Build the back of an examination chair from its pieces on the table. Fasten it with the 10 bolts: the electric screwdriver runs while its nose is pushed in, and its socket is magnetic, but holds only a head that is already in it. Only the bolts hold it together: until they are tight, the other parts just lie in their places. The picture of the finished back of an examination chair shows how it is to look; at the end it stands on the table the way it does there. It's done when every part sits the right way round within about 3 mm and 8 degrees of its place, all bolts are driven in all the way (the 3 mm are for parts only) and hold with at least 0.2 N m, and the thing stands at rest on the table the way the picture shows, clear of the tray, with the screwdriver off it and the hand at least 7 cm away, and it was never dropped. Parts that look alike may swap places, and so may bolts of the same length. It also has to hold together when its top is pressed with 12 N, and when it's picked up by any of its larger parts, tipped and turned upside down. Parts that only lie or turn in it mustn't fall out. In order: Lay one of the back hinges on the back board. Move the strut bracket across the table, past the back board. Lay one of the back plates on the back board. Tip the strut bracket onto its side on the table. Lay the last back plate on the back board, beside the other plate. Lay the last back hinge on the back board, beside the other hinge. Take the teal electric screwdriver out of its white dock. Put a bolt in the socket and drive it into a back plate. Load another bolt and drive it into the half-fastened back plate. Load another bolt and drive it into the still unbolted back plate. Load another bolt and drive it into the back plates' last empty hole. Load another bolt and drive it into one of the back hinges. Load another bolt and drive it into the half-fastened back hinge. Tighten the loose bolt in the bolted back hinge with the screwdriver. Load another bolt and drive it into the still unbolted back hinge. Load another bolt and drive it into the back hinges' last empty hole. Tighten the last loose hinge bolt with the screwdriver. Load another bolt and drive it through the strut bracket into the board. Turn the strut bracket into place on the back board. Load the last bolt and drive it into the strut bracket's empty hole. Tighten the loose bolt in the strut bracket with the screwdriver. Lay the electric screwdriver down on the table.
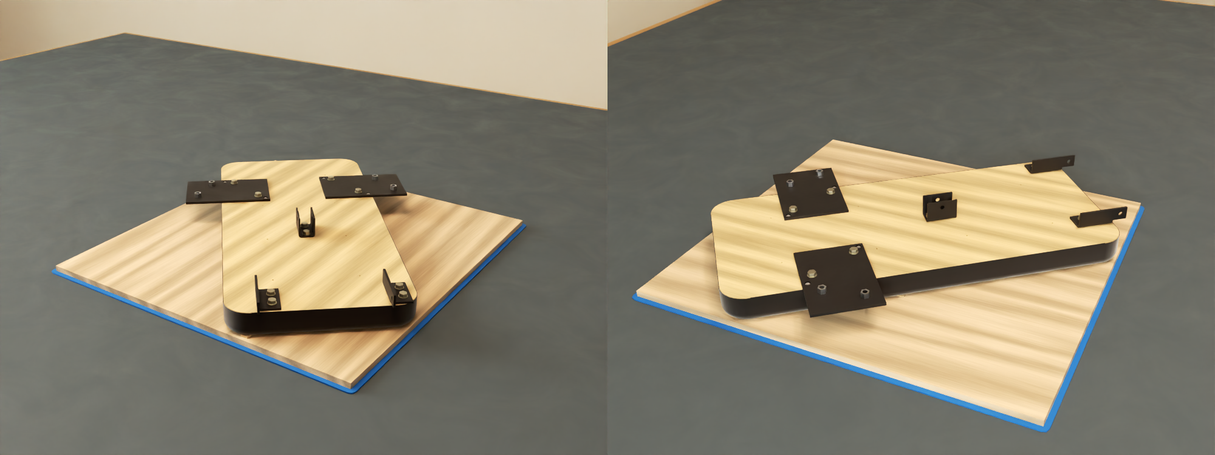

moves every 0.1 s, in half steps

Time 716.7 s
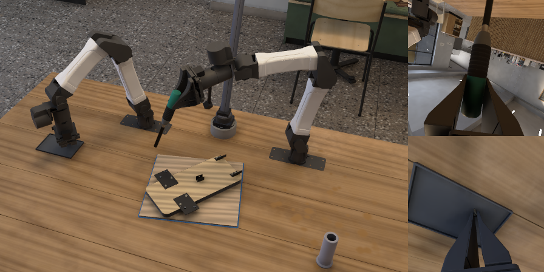C540 R373786578495600499594505535006 L475707541408515462539513409030

R503512501502498499507
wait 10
L491438499
hold
hold
hold
R502498499
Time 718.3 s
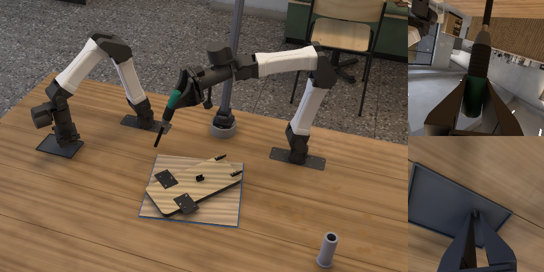C540 R373786578495600499594505535013 L475707541408515462539513409030

R499474498501500502500
R496458500499502503500
R491452499498504505500
R494460502497514508496
